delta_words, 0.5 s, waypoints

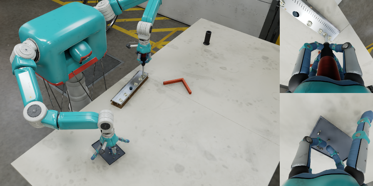R -134 1070 697, 4 100 -6, -52 7 85, 4, tips 0 -9 112, 94 0 110, 0 8 111, -93 0 111. L 25 929 1224, -1 100 1, -78 -2 63, 22, tips 0 19 121, 18 0 120, 0 -17 120, -18 0 121. Base. Camera 1091, 0 70 71, 100 0 0

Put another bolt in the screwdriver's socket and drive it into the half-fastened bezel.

R right 0 open 1t500500500i502500498m500500500r497500497 L left 1 down 1 away 2 close 15t500479487i470505479m503526483r529505480 B500500500
